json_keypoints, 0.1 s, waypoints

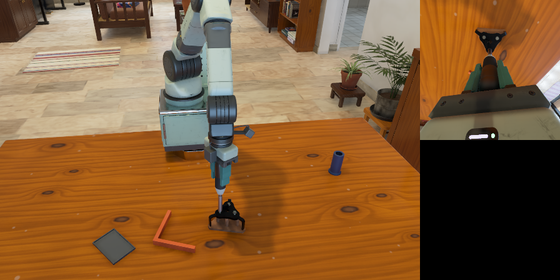R 455 56 200, 0 -1 -100, 87 49 0, 33. Camera 1198 -45 817, -83 8 -55, 10 99 -1
{"arm": {"points": [455.1, 56.6, 319.6, 431.9, 42.6, 199.7, 478.2, 68.5, 199.5]}}

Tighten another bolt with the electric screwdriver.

{"arm": {"points": [454.6, 56.3, 315.6, 446.3, 50.6, 195.6, 463.8, 60.3, 195.6]}}
